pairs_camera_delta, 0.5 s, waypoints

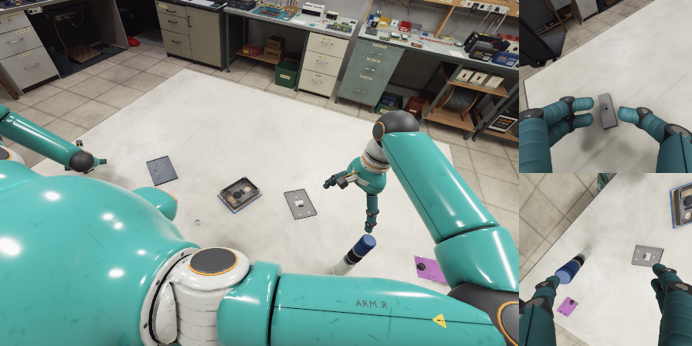R 228 79 596, -8 66 74, -46 -69 57, 126, tips 0 -75 146, 12 74 147, -12 74 147. L -710 -38 957, -54 0 84, 83 -15 54, 29, tips 0 24 129, 12 -22 131, -12 -23 130. Base. Camera 1530, 8 -66 -74

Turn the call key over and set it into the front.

R: position x=+0 y=+0 z=+0 thumb thumb_x=+0 thumb_y=+0 thumb_z=+0 index index_x=+0 index_y=+0 index_z=+0 middle middle_x=+0 middle_y=+0 middle_z=+0 | L: position x=+0 y=+10 z=+12 rotation rx=+0.4 ry=-1.6 rz=-1.6 grip=-1 thumb thumb_x=+0 thumb_y=+0 thumb_z=+0 index index_x=+0 index_y=+1 index_z=+0 middle middle_x=+0 middle_y=+0 middle_z=+0 | base forward=+0 left=+0 turn_left=+0.0
